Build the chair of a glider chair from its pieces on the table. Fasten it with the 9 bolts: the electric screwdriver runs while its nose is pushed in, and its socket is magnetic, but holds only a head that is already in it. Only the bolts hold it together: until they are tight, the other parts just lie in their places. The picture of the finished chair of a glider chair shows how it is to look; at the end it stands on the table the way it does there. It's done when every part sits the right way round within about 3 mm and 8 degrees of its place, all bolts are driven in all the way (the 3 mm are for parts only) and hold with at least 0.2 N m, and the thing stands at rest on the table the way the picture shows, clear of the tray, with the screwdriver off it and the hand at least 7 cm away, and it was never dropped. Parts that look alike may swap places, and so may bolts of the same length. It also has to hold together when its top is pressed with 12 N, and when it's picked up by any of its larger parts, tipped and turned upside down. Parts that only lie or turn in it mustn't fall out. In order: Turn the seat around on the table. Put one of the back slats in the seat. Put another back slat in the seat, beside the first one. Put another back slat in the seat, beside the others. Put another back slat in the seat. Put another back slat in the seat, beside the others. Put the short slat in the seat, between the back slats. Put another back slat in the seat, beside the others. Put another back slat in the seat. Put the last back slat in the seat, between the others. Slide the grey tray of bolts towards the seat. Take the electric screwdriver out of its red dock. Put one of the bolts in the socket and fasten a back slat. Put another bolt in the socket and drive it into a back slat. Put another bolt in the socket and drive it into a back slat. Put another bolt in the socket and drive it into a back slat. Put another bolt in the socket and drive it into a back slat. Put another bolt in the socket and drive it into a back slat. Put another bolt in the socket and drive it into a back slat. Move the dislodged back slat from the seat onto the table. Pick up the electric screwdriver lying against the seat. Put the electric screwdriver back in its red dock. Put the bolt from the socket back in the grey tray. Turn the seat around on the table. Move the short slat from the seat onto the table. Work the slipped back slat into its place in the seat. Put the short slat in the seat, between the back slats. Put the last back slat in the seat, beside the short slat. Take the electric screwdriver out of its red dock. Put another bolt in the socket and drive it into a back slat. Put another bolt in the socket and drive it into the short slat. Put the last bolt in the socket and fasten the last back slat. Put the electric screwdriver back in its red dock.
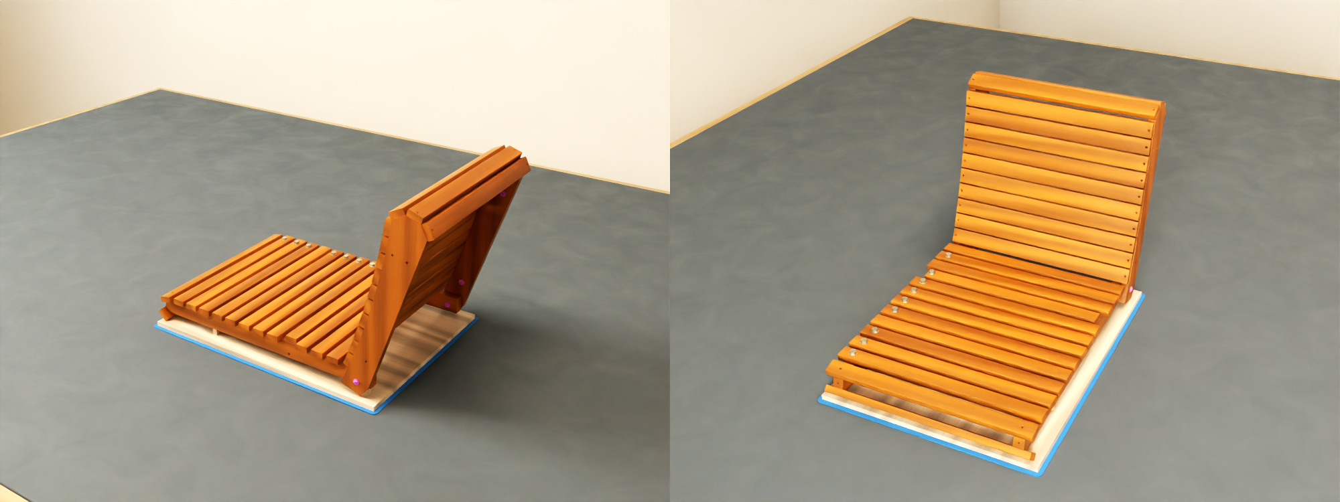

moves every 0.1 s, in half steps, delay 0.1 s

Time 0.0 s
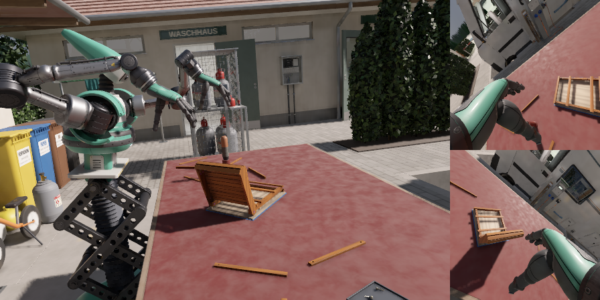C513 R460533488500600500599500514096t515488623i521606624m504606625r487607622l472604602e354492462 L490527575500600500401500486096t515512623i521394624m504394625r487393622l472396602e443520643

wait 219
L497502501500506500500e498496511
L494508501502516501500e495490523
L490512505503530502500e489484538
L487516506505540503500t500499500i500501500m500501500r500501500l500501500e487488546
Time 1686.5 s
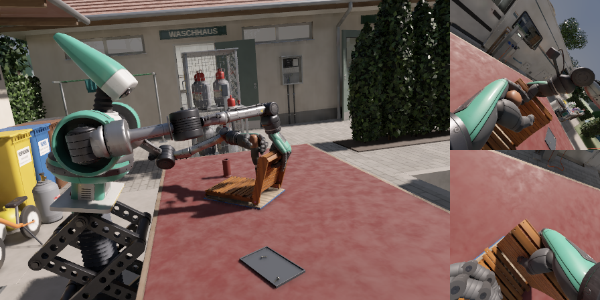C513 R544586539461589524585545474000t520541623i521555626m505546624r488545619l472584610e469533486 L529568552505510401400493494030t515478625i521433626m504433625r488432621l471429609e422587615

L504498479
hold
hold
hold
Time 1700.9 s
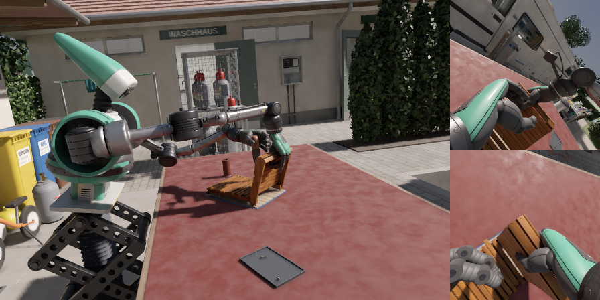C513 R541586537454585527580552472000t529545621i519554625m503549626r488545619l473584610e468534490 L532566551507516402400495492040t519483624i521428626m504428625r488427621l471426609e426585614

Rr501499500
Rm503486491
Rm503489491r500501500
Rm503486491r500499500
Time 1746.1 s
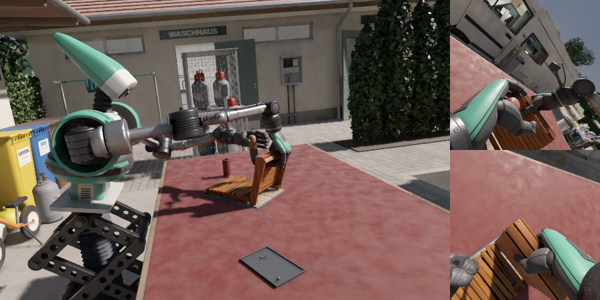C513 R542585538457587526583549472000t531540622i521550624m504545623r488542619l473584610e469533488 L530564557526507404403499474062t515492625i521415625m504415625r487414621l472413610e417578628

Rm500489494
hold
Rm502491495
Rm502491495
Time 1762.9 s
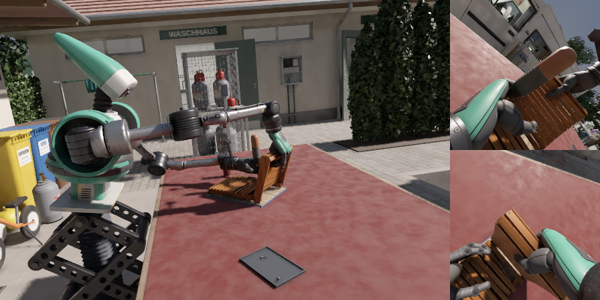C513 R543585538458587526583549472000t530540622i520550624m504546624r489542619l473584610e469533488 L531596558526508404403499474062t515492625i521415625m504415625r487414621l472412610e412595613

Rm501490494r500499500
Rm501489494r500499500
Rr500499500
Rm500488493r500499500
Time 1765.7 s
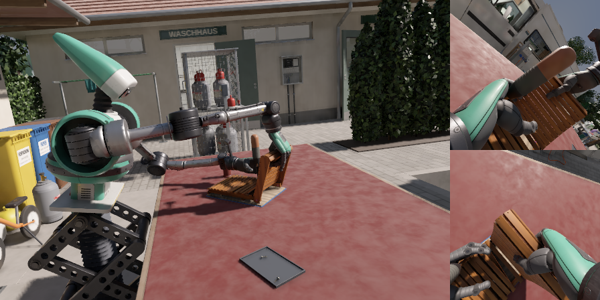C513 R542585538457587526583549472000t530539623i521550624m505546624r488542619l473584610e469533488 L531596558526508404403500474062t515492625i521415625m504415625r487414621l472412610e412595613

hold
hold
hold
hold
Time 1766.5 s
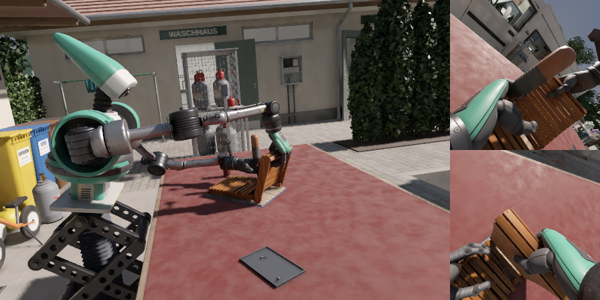C513 R543585538458587526583549472000t529539623i521550624m505546625r488542619l472584610e469533488 L531596558526508404403500474062t515492625i521415625m504415625r487414621l472412610e412595613

Rm500492494r500502501
Rm501489494r500500501
Rm500488493
Ri498480489
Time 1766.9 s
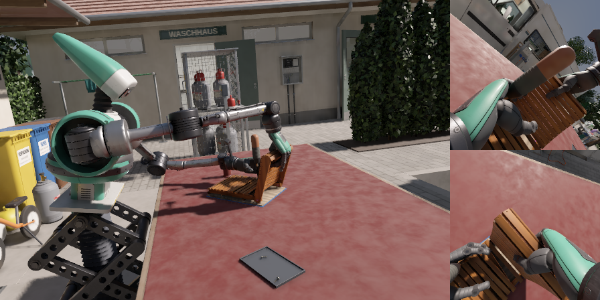C513 R543585538458587526583548473000t530540623i521550624m507548625r488543619l473584610e469533488 L531596558526508404403500474062t515492625i521415625m504415625r487414621l472412610e412595613

Rm501489493
Rr501499499
hold
hold
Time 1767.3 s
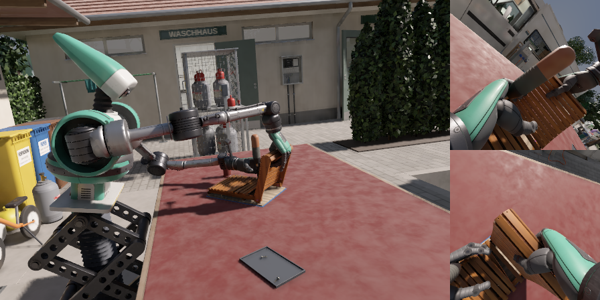C513 R543585538458587526583549473000t530540623i520550624m504546624r488542620l473584610e469533488 L531596558526508404403499474062t515492625i521415625m504415625r487414621l472412610e412595613

hold
Ri499479489
hold
hold
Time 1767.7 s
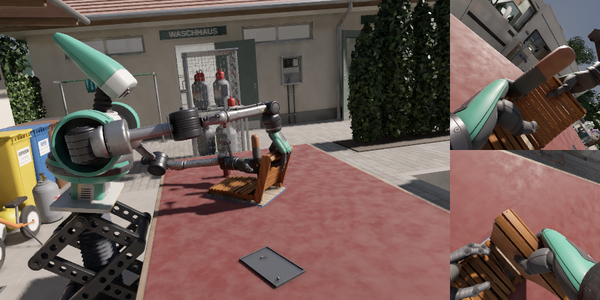C513 R543585538458587526583548472000t529540623i520550624m504546624r489542619l473584610e469533488 L531596558526508404403500474062t515492625i521415625m504415625r487414621l472412610e412595613

hold
hold
hold
hold
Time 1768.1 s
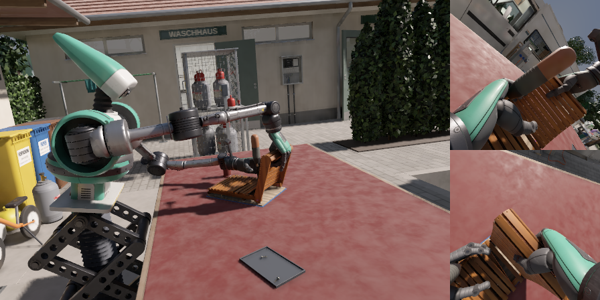C513 R543585538458587526583549472000t529540623i520549624m504546624r489542619l473584610e469533488 L531596558526508404403500474062t515492625i521415625m504415625r487414621l472412610e412595613

hold
hold
hold
hold
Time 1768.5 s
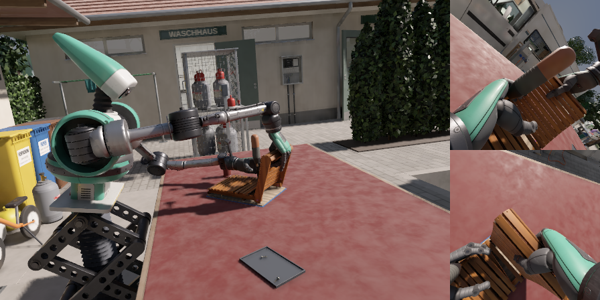C513 R543585538458587526583549472000t529540623i520550624m504546624r489542619l473584610e469533488 L531596558526508404403500474062t515492625i521415625m504415625r487414621l472412610e412595613

Rm501490494
hold
hold
hold
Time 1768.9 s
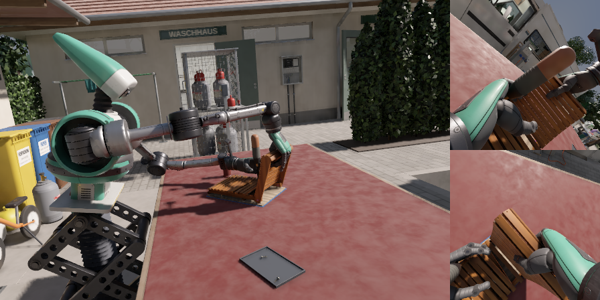C513 R543585538458587526583549473000t529540623i520550624m505547624r489542619l473584610e469533488 L531596558526508404403500474062t515492625i521415625m504415625r487414621l472412610e412595613

hold
hold
hold
hold
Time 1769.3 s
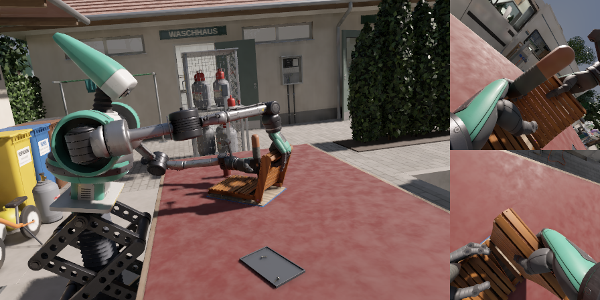C513 R543585538458587526583549473000t529540623i520550624m505547624r489542619l473584610e469533488 L531596558526508404403500474062t515492625i521415625m504415625r487414621l472412610e412595613

hold
hold
hold
hold
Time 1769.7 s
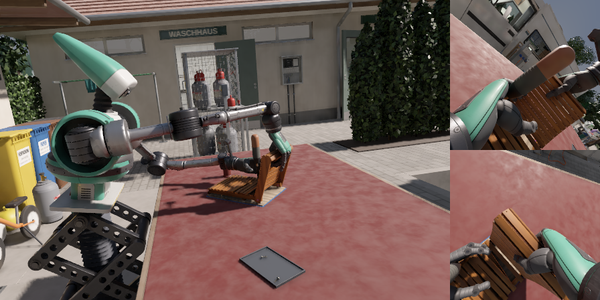C513 R543585538457587526583549473000t530540623i520550624m505547624r489542619l473584610e469533488 L531596558526508404403500474062t515492625i521415625m504415625r487414621l472412610e412595613

hold
hold
hold
Ri499480489
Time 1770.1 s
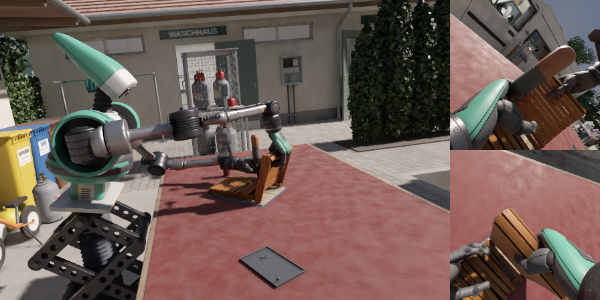C513 R543585538458587526583549473000t529540623i520550624m505547624r489542619l473584610e469533488 L531596558526508404403500474062t515492625i521415625m504415625r487414621l472412610e412595613

hold
hold
hold
hold
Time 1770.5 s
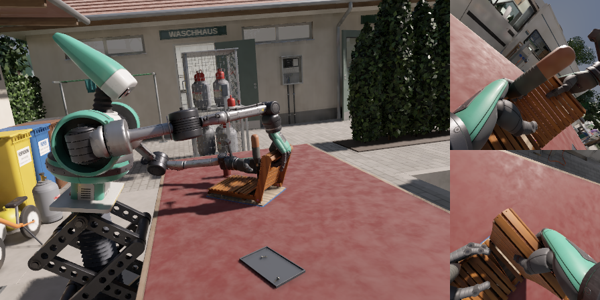C513 R543585538458587526583548473000t530540623i521550624m505547624r489542619l473584610e469533488 L531596558525508404403500474062t515492625i521415625m504415625r487414621l472412610e412595613

hold
hold
hold
hold
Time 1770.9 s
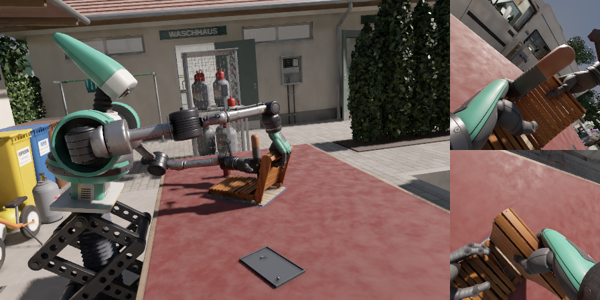C513 R543585538458587526583548472000t530540623i521550624m505547624r489542619l473584610e469533488 L531596558525508404403500474062t515492625i521415625m504415625r487414621l472412610e412595613

hold
hold
hold
hold
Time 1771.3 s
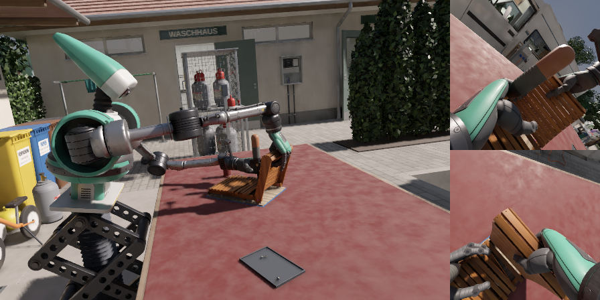C513 R543585538458587526583548472000t530540623i521550624m505547624r489542619l473584610e469533488 L531596558525508404403500474062t515492625i521415625m504415625r487414621l472412610e412595613

hold
hold
Rm500491495r499502500
Rm500489494r499500500
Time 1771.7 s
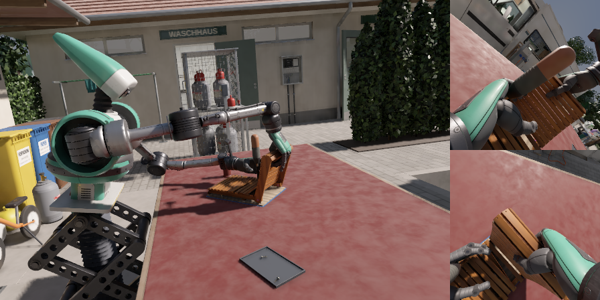C513 R543585538458587526583549473000t530540623i521550624m505547624r489542619l473584610e469533488 L531596558526508404403500474062t515492625i521415625m504415625r487414621l472412610e412595613

hold
hold
Rr501499500
hold
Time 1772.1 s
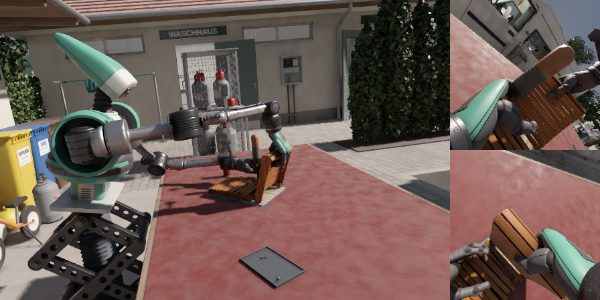C513 R543585538458587526583549473000t530540623i521550624m505547624r488542619l472584610e469533488 L531596558526508404403499474062t515492625i521415625m504415625r487414621l472412610e412595613

hold
hold
hold
hold
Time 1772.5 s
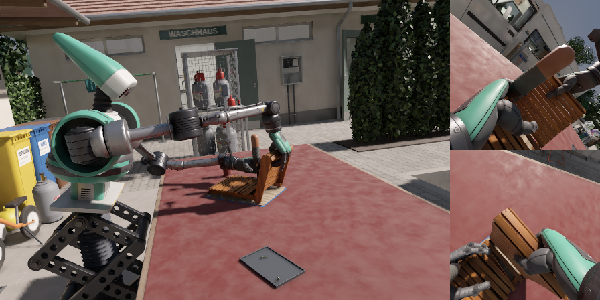C513 R543585538458587526583549472000t529540623i521550624m505547624r489542619l473584610e469533488 L531596558526508404403500474062t515492625i521415625m504415625r487414621l472412610e412595613

hold
hold
hold
hold
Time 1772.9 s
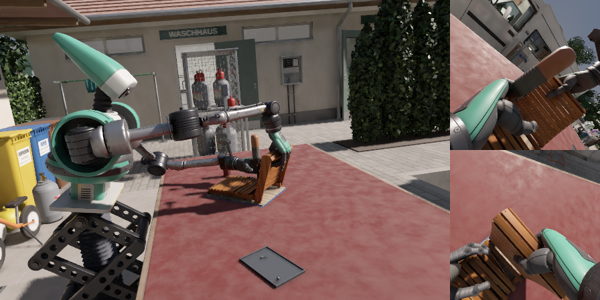C513 R543585538458587526583549472000t530540623i521549624m505546624r489542619l473584610e469533488 L531596558526508404403500474062t515492625i521415625m504415625r487414621l472412610e412595613

hold
hold
hold
Rm500492494r500502500
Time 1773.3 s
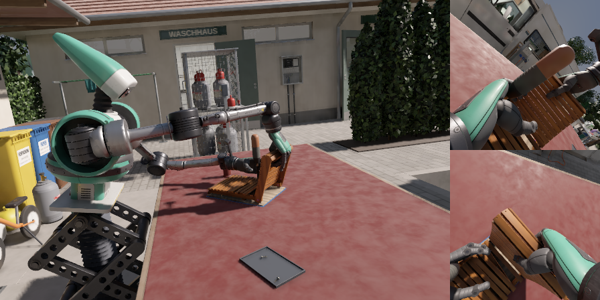C513 R543585538458587526583549472000t530539623i521549624m505546624r489542619l473584610e469533488 L531596558526508404403500474062t515492625i521415625m504415625r487414621l472412610e412595613

Rm500490494r500500499
hold
Rr499500500
hold
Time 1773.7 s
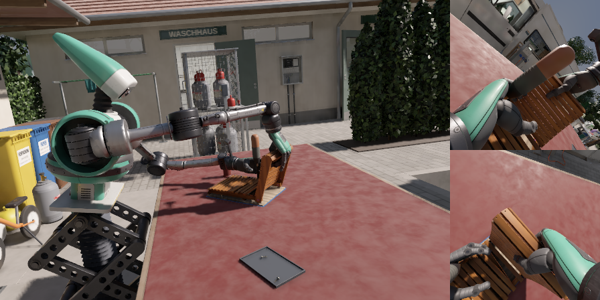C513 R543585538458587526583548473000t529540623i521550624m504546624r489542619l473584610e469533488 L531596558526508404403500474062t515492625i521415625m504415625r487414621l472412610e412595613

hold
Ri498478488r500499500
Ri498479489m501489494
hold
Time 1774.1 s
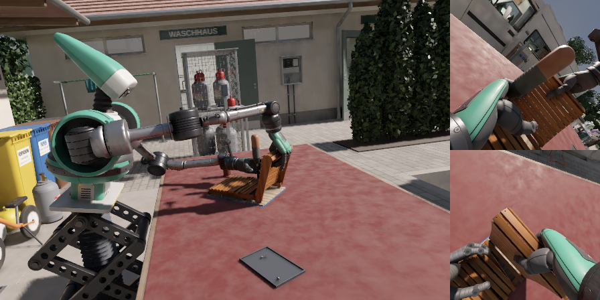C513 R543585538458587526583549472000t529540623i521550624m504547624r488543619l472584610e469533488 L531596558526508404403500474062t515492625i521415625m504415625r487414621l472412610e412595613

hold
hold
hold
Rm501491494r500502500
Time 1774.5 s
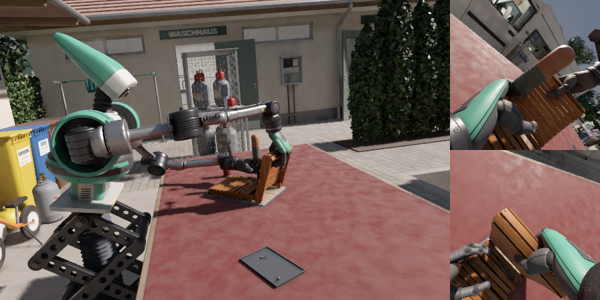C513 R543585538457587526583549472000t529540623i521550624m504547624r488542619l472584610e469533488 L531596558526508404403500474062t515492625i521415625m504415625r487414621l472412610e412595613

Rm501490494r501500500
hold
hold
Ri498481490
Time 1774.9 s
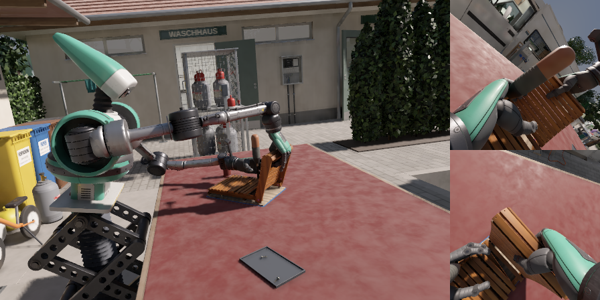C513 R543585538458587526583549472000t529540623i521549624m505547624r489542619l473584610e469533488 L531596558526508404403500474062t515492625i521415625m504415625r487414621l472412610e412595613

Ri498479489
Ri498480489m500491494r499502500
Rm501489494r499500500
hold
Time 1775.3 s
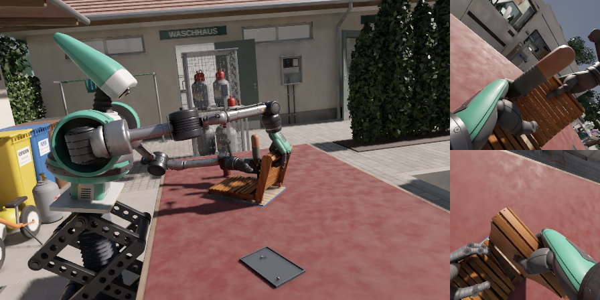C513 R543585538458587526583549473000t530540623i521550624m505547624r489542619l473584610e469533488 L531596558526508404403500474062t515492625i521415625m504415625r487414621l472412610e412595613

hold
Rr501499500
Rm502490494
Rm502492494r500501500
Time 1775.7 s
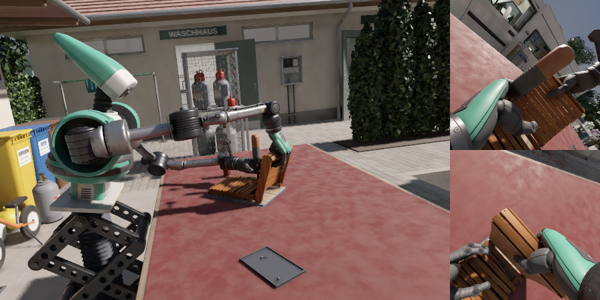C513 R543585538457587526583549472000t530540623i521550624m503546624r489542619l473584610e469533488 L531596558526508404403500474062t515492625i521415625m504415625r487414621l472412610e412595613

Rm502490494r500499500
hold
hold
hold
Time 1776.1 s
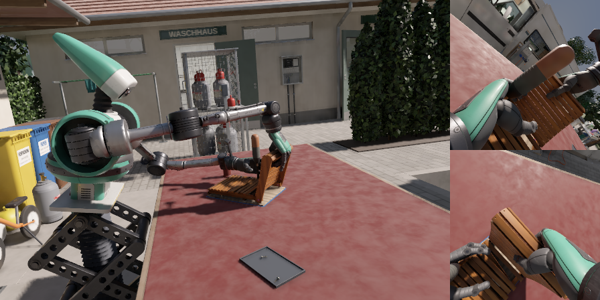C513 R543585537457587526583549472000t530540623i521550624m505547624r489542620l473584610e469533488 L531596558526508404403500474062t515492625i521415625m504415625r487414621l472413610e412595613

hold
hold
L502500501
L502498504
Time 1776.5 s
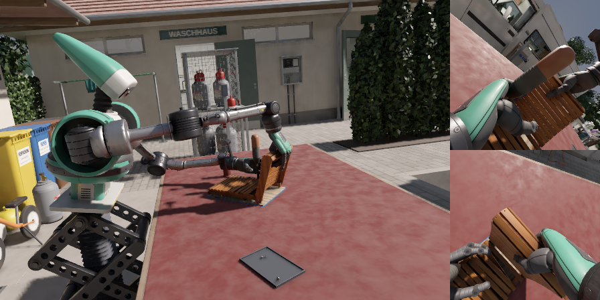C513 R543585538458587526583549473000t530540623i521550624m504547624r489542619l473584610e469533488 L531596558526508404403499474062t515492625i521415625m504415625r487414621l472413610e412595613

L502498508
Rm501489493 L502500508
L501500506
L501500503
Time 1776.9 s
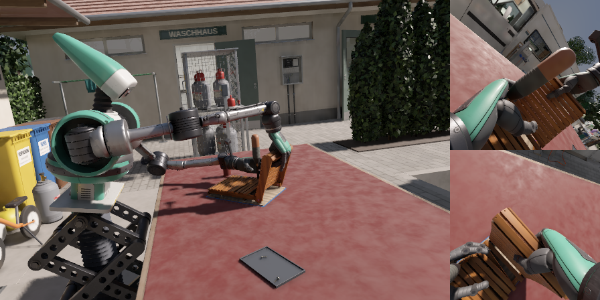C513 R543585538458587526583548473000t530540623i521551624m504547624r489542620l473584610e469533488 L531596559526508404403500474062t515492625i521415625m504415625r487414621l472413610e412595613

hold
hold
hold
hold
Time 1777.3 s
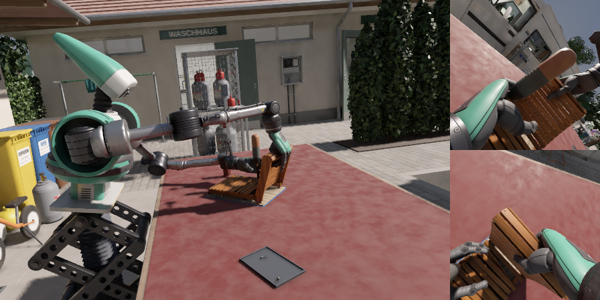C513 R543585538458587526583548473000t530540623i521550624m504547624r489542619l473584610e469533488 L531596560526508404403500474062t515492625i521415625m504415625r487414621l472413610e412595613

hold
hold
hold
hold
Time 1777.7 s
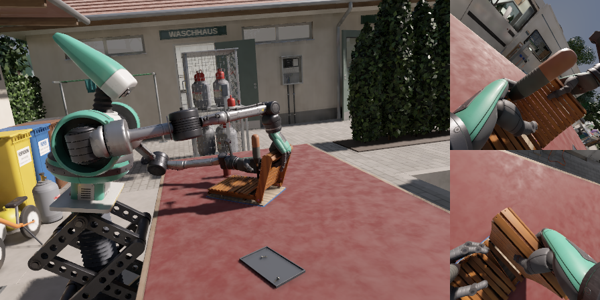C513 R543585538458587526583548473000t530540623i521551624m504547624r489542620l473584610e469533488 L531596560526508404403499474062t515492625i521415625m504415625r487414621l472413610e412595613

hold
hold
Rm501489494 Li500499500
Lt499504500i499495501m500510497r500504500
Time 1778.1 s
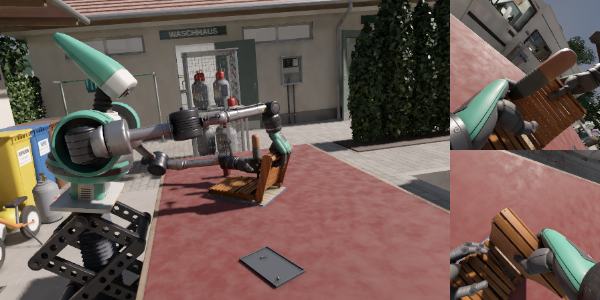C513 R543585538458587526583548473000t530540623i521550624m504547624r489542619l473584610e469533488 L531596560526508404403499474062t515492625i521415625m504415625r487414621l472413610e412595613

Ri498478488 Lt499511501i497488501m501527485r500519493l502513501
Lt500517499i496484499m501536467r501540473l505537490
Lt501516498i496485498m502530456r502539455l507549466
Ri499480489 Lm501516466r501524454l504533452
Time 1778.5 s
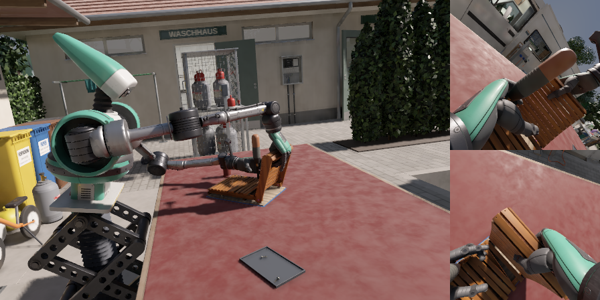C513 R543585538458587525583548473000t530540623i520550624m505547625r489542619l473584610e469533488 L531596560526508404403499474065t515505625i519405627m505445602r489444606l476440606e412595613

Rm501491494r500502500 Lt500505499i496490497l503513463
Ri499480489m501489493r500500499 Lm501501493r501501490
Lr500500498l502500494
R499502497m503490495 Lr500500499l502499495
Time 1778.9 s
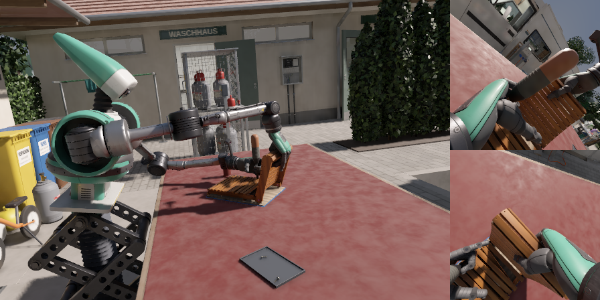C513 R543585538458587526583548473000t529540623i520550624m503546624r489542619l473584610e469533488 L531596560525508404403500475072t515512623i515394624m506456576r490460567l478462565e412595613

hold
Rm502489494 Ll501499496
hold
hold
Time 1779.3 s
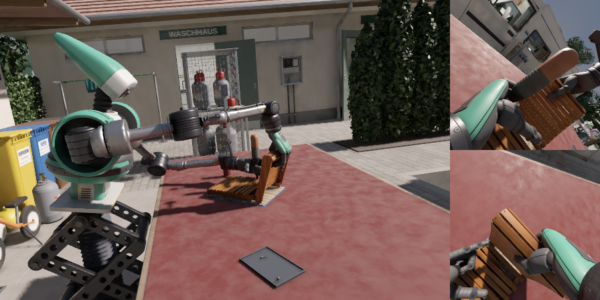C513 R543585538458587525583548473000t529540623i520550624m503547625r489542619l473584610e469533488 L531596559525508404403500475072t515512623i515394624m507456574r490460566l478462562e412595613

R501500498
Ri499481490m500487492
Ri499480489m500488492
Rm500488493
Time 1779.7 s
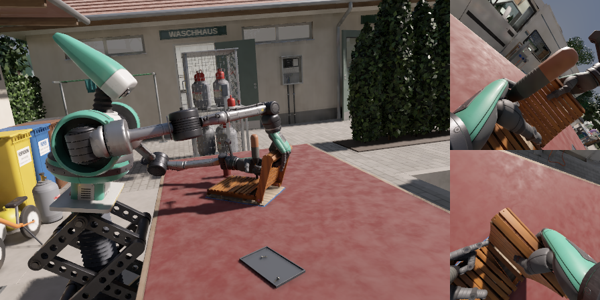C513 R543586538458587525583548473000t529539623i520550624m505547625r489542619l473584610e469533488 L531596559525508404403500475072t515512623i515394624m507456574r490460566l478461562e412595613

hold
hold
Ll501500498
Rt494542475i499480490
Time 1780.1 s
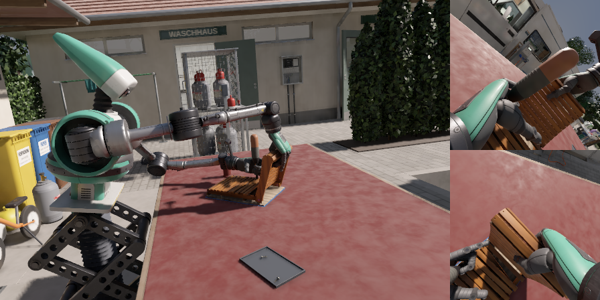C513 R543586538458587526583548473000t529539623i520550624m505547625r489542619l473584610e469533488 L531596559525508404403500475072t515512623i515394624m507456574r490460566l478461561e412595613

hold
Ri499481490
hold
hold
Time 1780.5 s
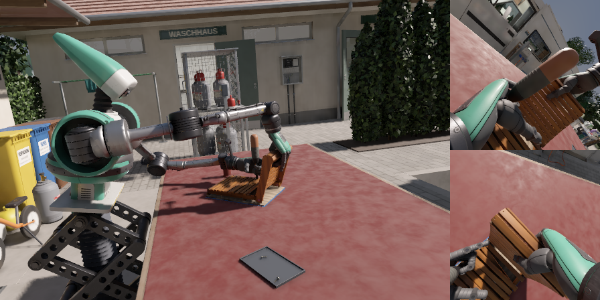C513 R543586538458587526583548473000t529539623i520549624m505547625r489542619l473584610e469533488 L531596559525508404403500475072t515512623i515394624m507456574r490460566l478462561e412595613

hold
hold
Rm501488492
hold
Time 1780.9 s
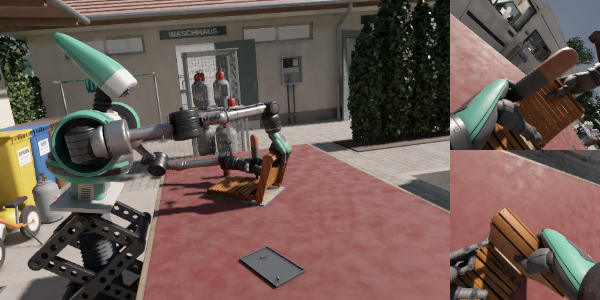C513 R543586538458587525583548473000t530540623i520549624m505547625r489542619l473584610e469533488 L531596559525508404403500475072t515512623i515394624m507456574r490460566l478462561e412595613

Ri499480489
hold
Rm502489494
hold
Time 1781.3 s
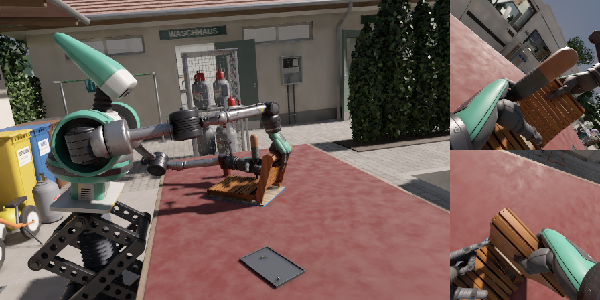C513 R543586538458587526583548473000t529539623i520549624m504547624r489542619l473584610e469533488 L531596559525508404403500475072t515512623i515394624m507456574r490460566l478462561e412595613

hold
Rt493542475
Rt494542475
hold
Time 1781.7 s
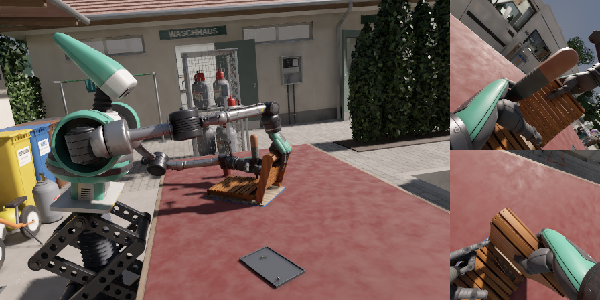C513 R543586538458587526583548473000t529539623i520550624m503547625r489542619l473584610e469533488 L531596559525508404403500475072t515512623i515394624m507456574r490460566l478462561e412595613

hold
hold
hold
hold
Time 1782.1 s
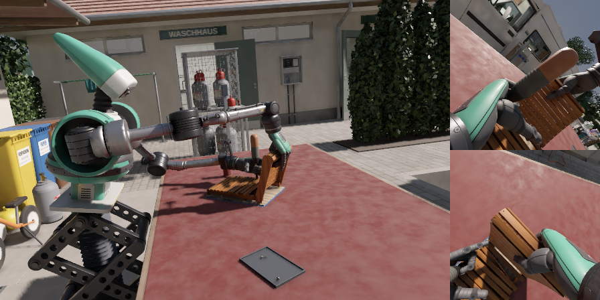C513 R542586538458587526583548473000t529539623i520550624m503547625r489542619l473584610e469533488 L531596559525508404403500475072t515512623i515394624m507456574r490460566l478462561e412595613

hold
hold
hold
hold
